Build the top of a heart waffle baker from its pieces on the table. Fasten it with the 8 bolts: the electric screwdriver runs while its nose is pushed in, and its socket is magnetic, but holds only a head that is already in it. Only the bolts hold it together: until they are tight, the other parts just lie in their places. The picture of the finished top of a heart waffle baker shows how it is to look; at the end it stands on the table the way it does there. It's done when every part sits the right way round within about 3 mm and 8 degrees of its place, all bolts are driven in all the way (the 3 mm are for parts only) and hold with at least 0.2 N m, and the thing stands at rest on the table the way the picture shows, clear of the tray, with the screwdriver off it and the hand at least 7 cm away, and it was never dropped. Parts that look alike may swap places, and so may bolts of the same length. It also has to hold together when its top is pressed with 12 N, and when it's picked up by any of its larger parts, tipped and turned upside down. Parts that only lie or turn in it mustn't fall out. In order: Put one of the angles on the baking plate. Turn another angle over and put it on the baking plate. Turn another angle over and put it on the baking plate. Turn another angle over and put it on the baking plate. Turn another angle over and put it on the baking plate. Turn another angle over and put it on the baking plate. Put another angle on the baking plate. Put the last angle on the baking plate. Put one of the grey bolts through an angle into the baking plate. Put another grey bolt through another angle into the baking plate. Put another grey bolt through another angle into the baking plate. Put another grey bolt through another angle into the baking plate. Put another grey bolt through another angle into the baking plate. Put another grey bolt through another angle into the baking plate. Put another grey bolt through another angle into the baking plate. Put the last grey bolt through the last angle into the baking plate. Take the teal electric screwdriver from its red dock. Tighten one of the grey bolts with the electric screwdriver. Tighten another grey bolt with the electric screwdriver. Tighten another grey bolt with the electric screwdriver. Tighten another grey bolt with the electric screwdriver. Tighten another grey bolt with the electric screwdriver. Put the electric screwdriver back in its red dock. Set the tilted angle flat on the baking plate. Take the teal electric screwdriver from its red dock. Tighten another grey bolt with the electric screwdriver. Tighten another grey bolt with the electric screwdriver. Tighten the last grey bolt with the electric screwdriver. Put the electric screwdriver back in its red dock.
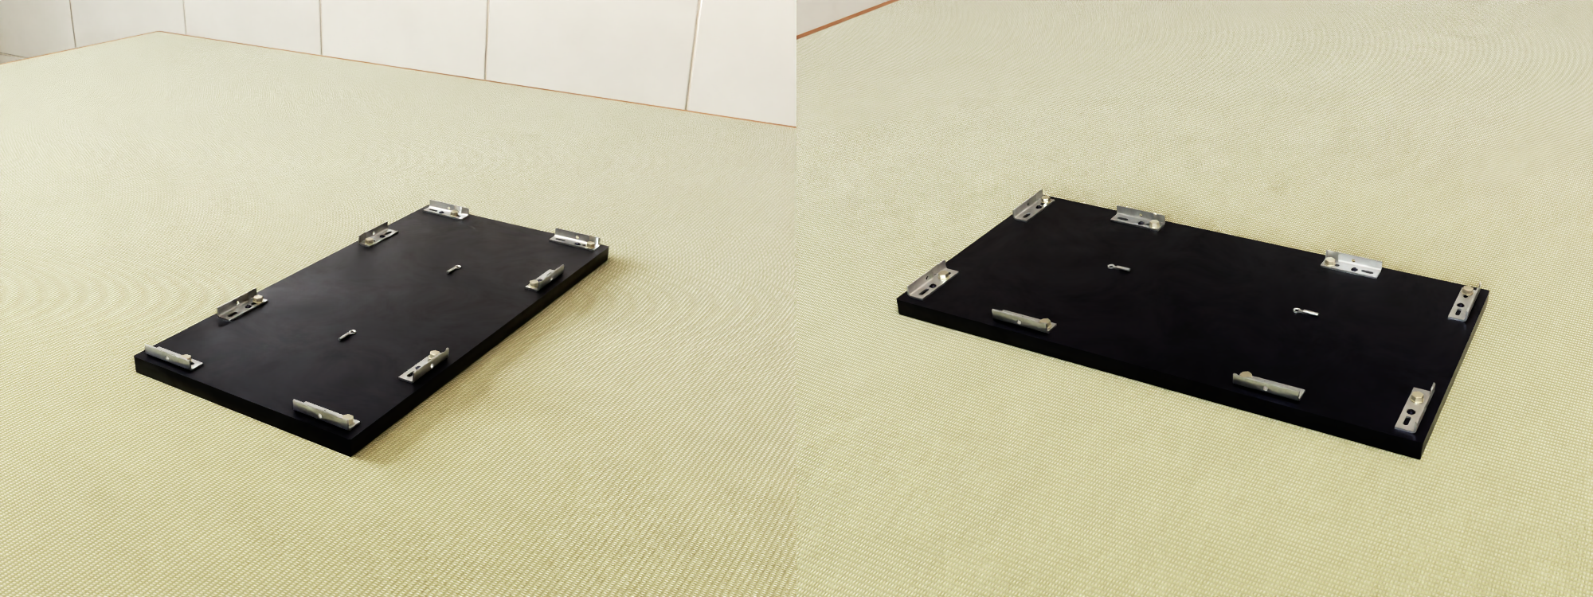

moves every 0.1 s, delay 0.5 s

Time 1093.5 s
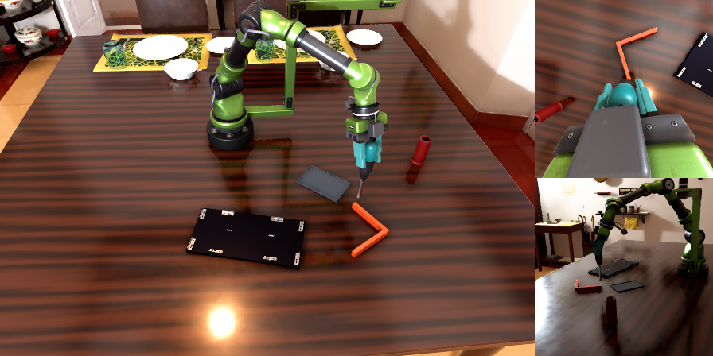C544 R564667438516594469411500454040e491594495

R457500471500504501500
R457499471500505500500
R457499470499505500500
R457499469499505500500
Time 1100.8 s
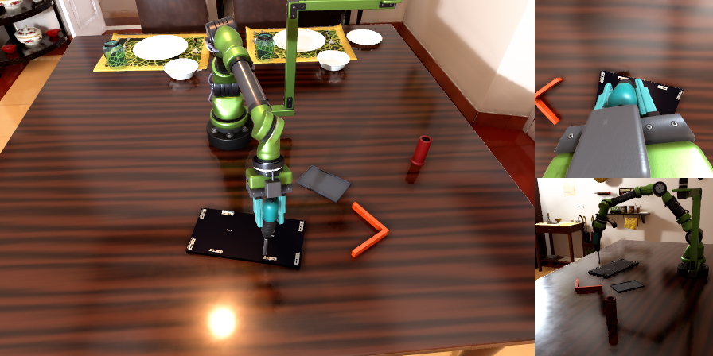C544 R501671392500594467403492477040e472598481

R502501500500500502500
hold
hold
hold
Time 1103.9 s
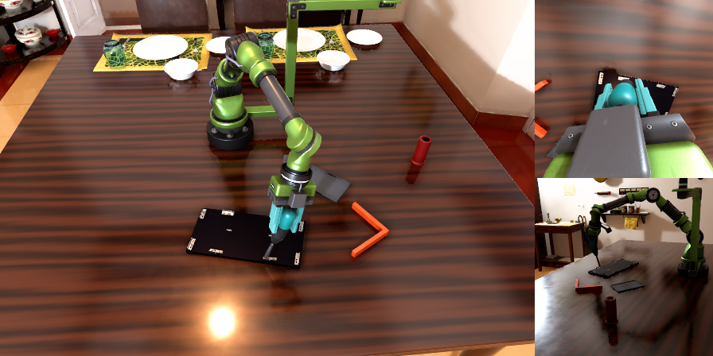C544 R508676391482594470406474476040e484605476

R499500501
hold
hold
hold
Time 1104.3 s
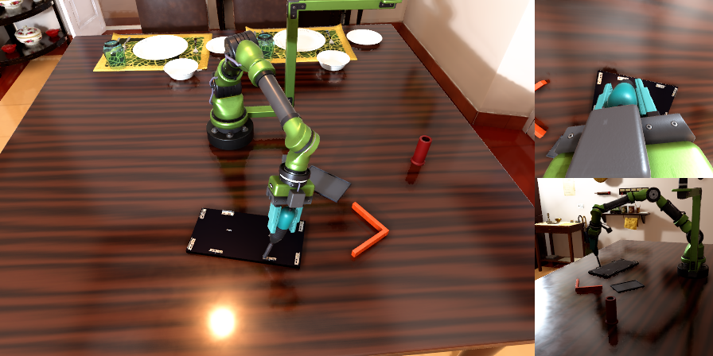C544 R507676391482594470406474476040e483604477

hold
hold
Re510500503
hold
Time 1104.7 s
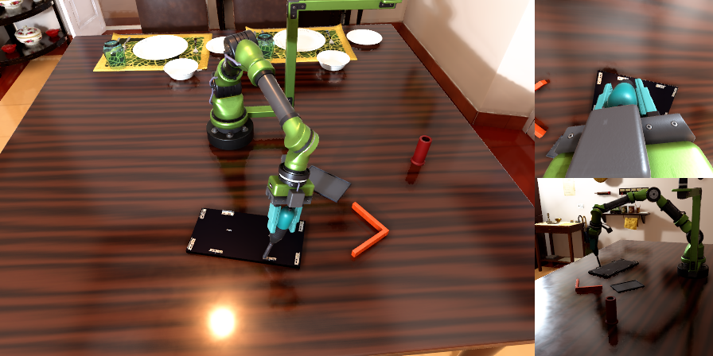C544 R507676391482594469406474476040e483604477

hold
hold
R499499500501500500500
R497499501500500498500
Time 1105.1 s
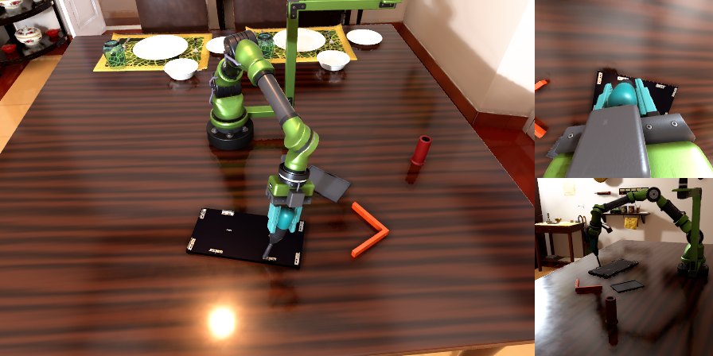C544 R507676391482594469406475476040e483604477

R495499501500500496500
R493498502499500494500
R491499502499500492500
R491499502499500491500
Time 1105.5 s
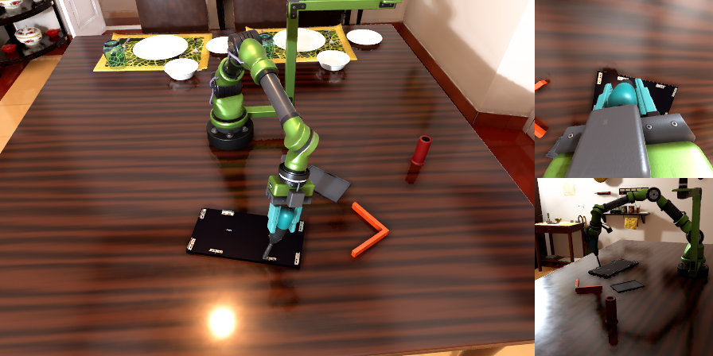C544 R507676391482594469406474476040e485604478

R491500502499500491500
R492500502500500491500
R492499502500500492500
R494500503500500493500
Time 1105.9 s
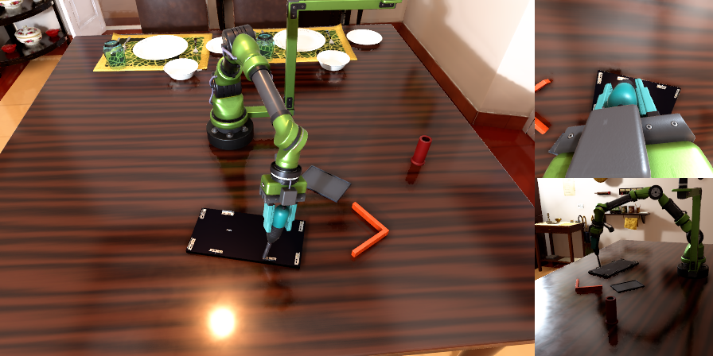C544 R504676392488594468405480476040e481601479

R497499502
R499499501501500498500
R500499501
hold
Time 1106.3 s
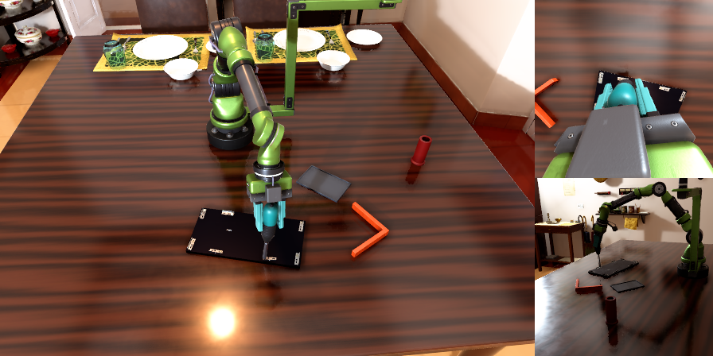C544 R500675392501594466403493476040e474598482

R500499500
hold
hold
hold
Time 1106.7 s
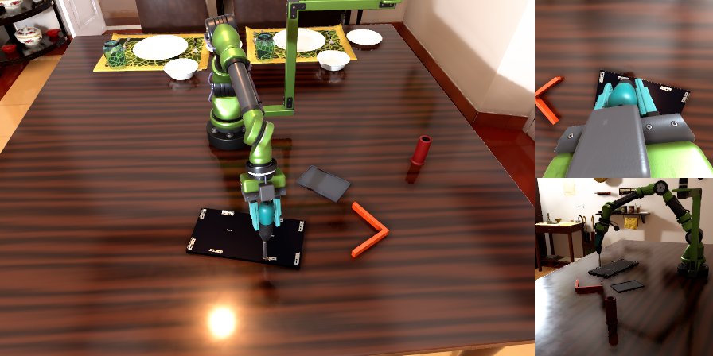C544 R498674393507594465403499476040e471596483

hold
hold
Re506499502
hold
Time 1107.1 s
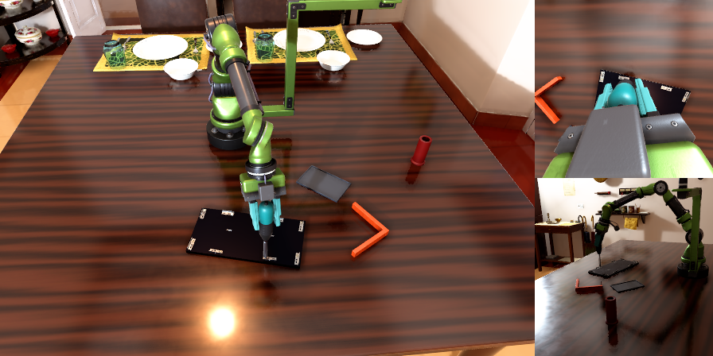C544 R498674393508594466403499476040e471596483

hold
hold
hold
hold
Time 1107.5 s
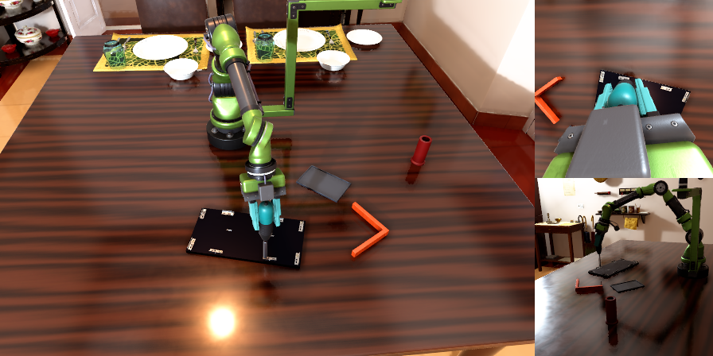C544 R498674393508594466403499476040e471596483

hold
hold
hold
hold
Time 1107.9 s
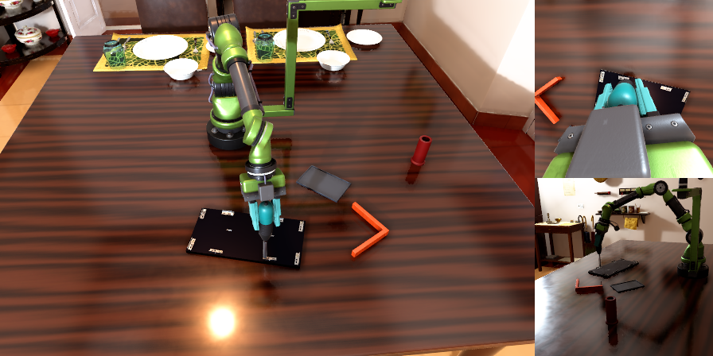C544 R498674393508594466403499476040e472596483

hold
hold
hold
hold
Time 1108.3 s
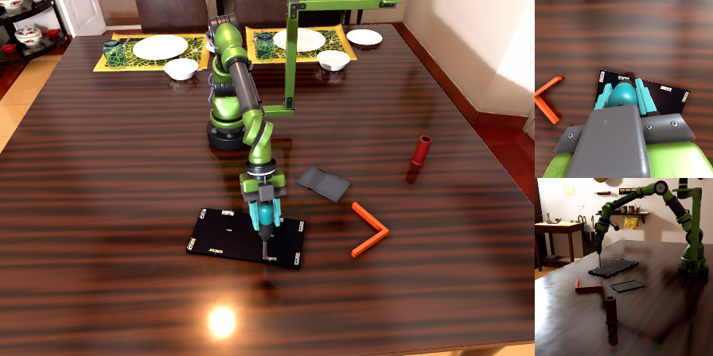C544 R498674393508594466403499476040e472596483

hold
hold
hold
hold
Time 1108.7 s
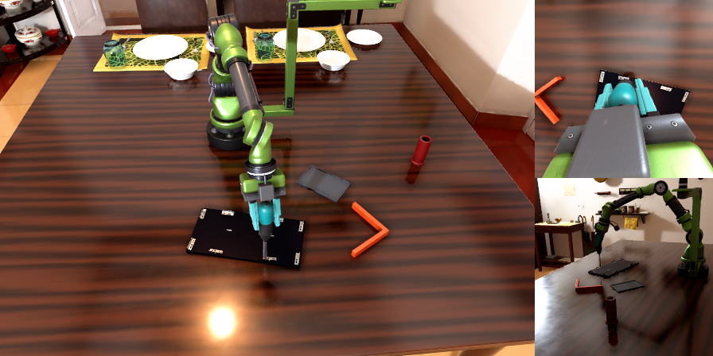C544 R498674393508594466403499476040e472596483

R500499501
R500500501
R499500501
R499500500
R499500499
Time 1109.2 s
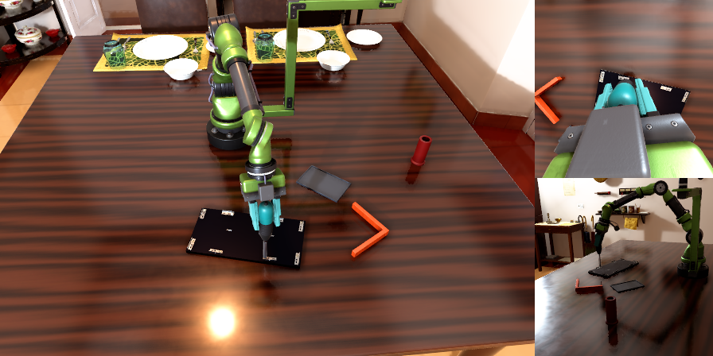C544 R498674393508594466403499476040e472596483

R499500499
R499500499
R500500499
R502500500
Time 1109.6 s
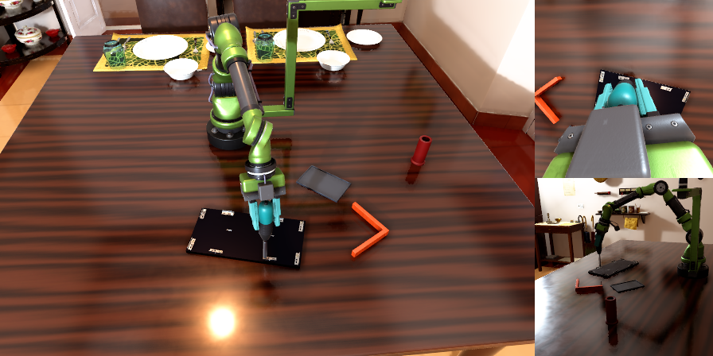C544 R498674393508593465403499476040e472596484

hold
R502500501500500499500
hold
R502500501
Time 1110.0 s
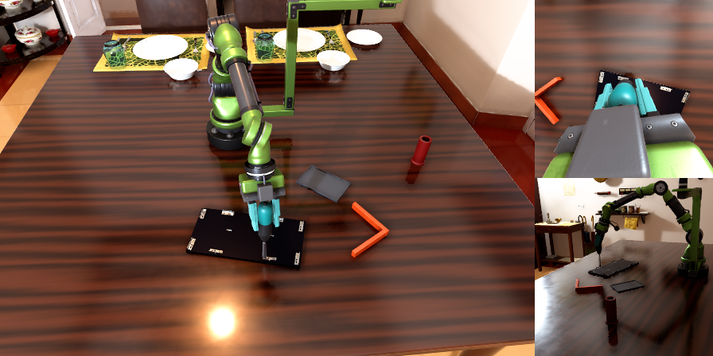C544 R498675393508594466403499476040e472596483

R501499502
hold
hold
R499499499
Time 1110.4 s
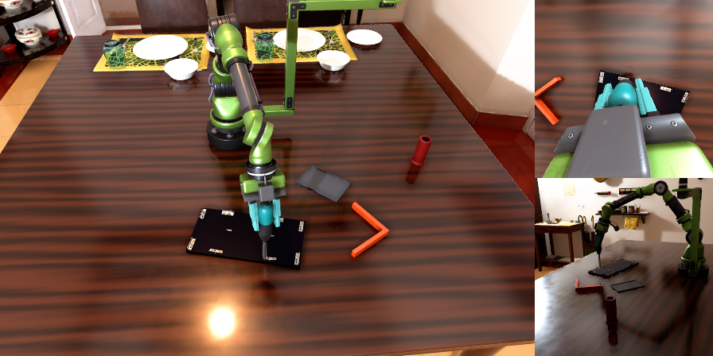C544 R498675393507594465403499476040e472596483

hold
R499500499
hold
hold
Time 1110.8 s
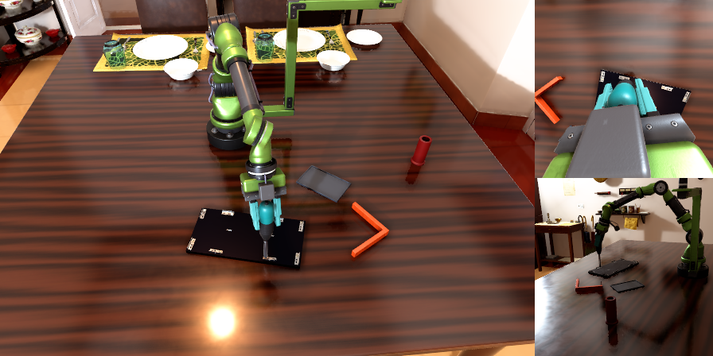C544 R498674393508594466403499476040e472596484

hold
hold
Re505500501
hold
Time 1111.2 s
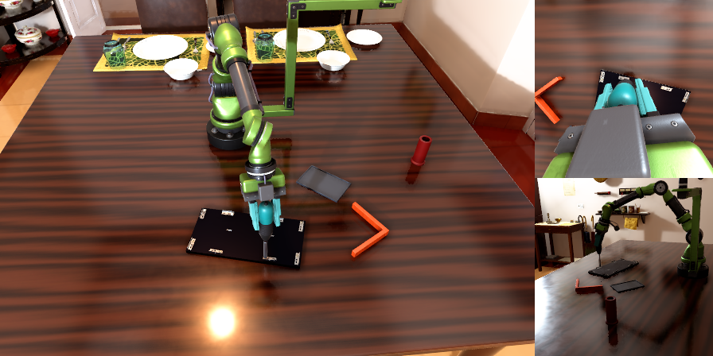C544 R498674393508594466403500476040e472596483

hold
hold
hold
R500499501
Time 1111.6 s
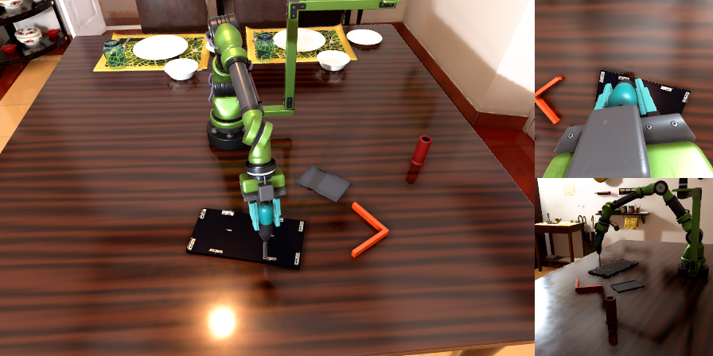C544 R498674393508594466403500476040e472596483

R500496501
R500493500
R500490498
R500490498
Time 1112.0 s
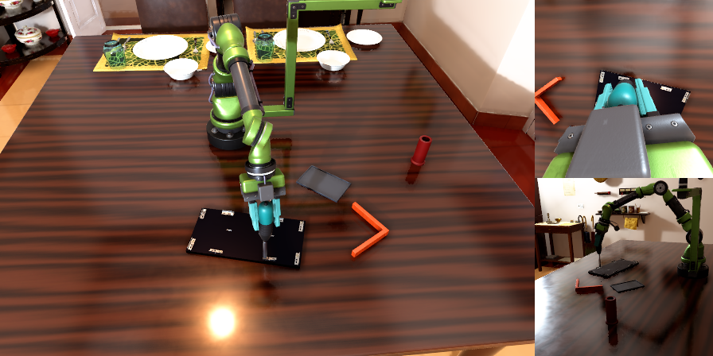C544 R498674393508594466403499476040e473596484

R500489498
R500490498
R500494499
hold
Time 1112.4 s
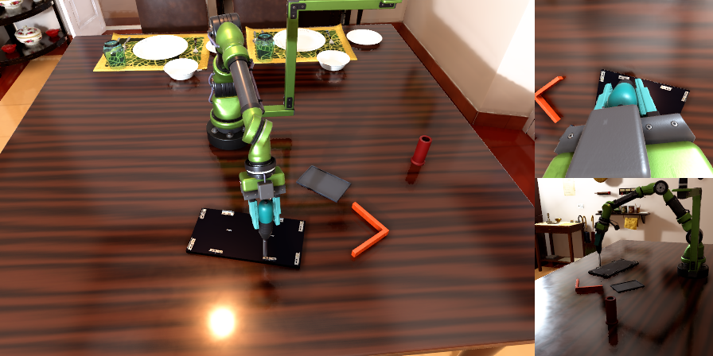C544 R498673393508594466403500476040e473596484

R500499500
hold
hold
hold
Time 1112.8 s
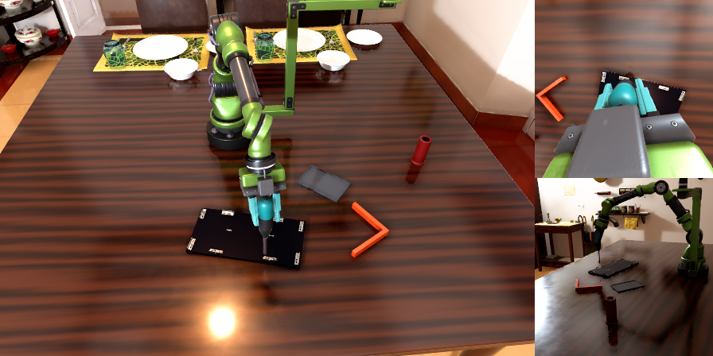C544 R498669392508594466403500476040e473596484

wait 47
R502500500500500501500
R505502499501500504500
R509504499501500507500
R512506499501500509500
R513508499502500511500
R513508499502500511500
R513508499501500510500
R510506499501500508500
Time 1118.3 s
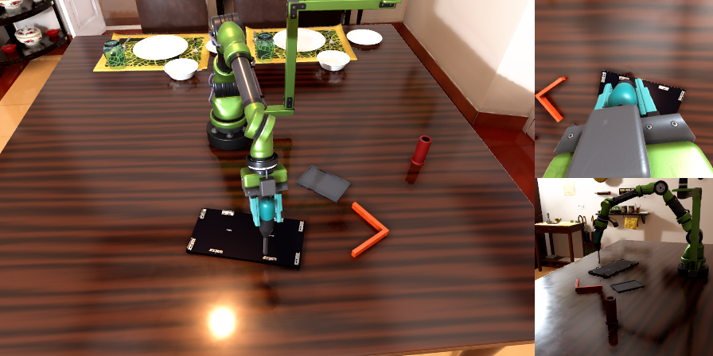C544 R499670392505594466403497476040e475596484

R505503500501500505500
R502501500500500503500
hold
hold
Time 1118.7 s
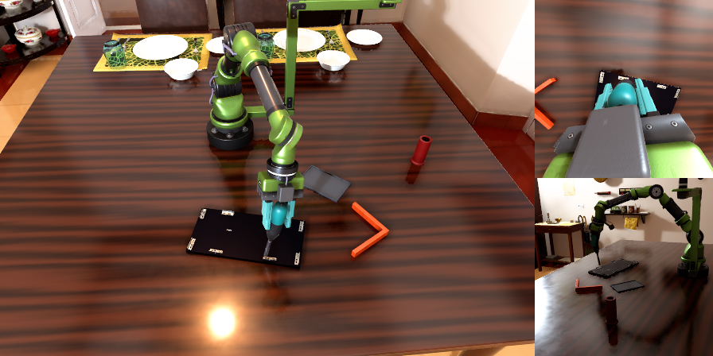C544 R505673392491595469404483476040e483601480

hold
hold
hold
hold
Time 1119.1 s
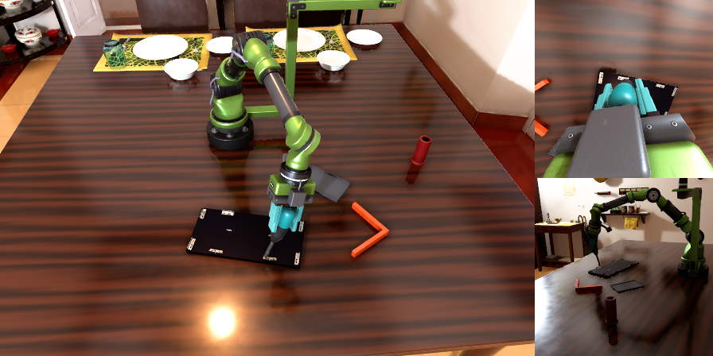C544 R507675391482594470406475476040e488604478

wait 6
R500500500
hold
hold
hold
hold
R500500500
hold
